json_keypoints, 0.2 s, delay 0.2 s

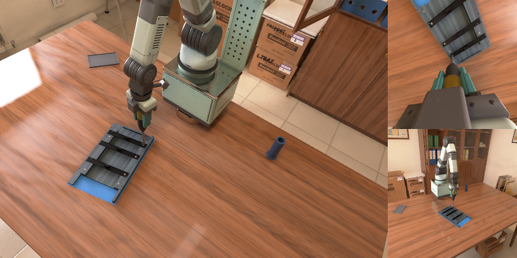R 318 -37 944, 0 0 -100, -13 -99 0, 36. Camera 781 397 1703, -56 -28 -78, -57 81 12
{"arm": {"points": [318.2, -37.3, 1064.1, 321.7, -9.3, 944.1, 314.5, -65.3, 944.1]}}

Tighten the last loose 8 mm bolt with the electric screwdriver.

{"arm": {"points": [321.4, -38.4, 1063.9, 322.7, -28.5, 943.9, 320.1, -48.3, 943.9]}}
